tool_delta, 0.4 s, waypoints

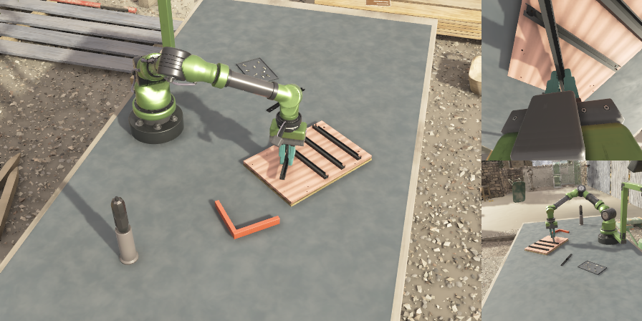R 111 1148 1306, 0 100 0, 97 0 -22, 13. Camera 1203, -1 66 75, 100 2 0

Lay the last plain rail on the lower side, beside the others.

R485514502500500426487
